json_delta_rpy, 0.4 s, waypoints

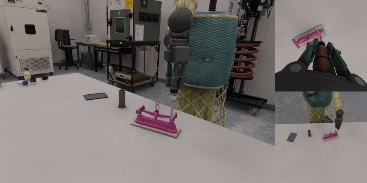R 674 -174 236, 1 1 -100, 83 56 1, 28. Camera 1378 -160 429, -92 -22 -32, -24 97 3

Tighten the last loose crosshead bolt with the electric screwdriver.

{"arm": {"position": {"x": 0.3, "y": -0.3, "z": 9.1}, "rotation": {"roll": 0.0, "pitch": -0.2, "yaw": 0.0}, "grip": 0.00}}
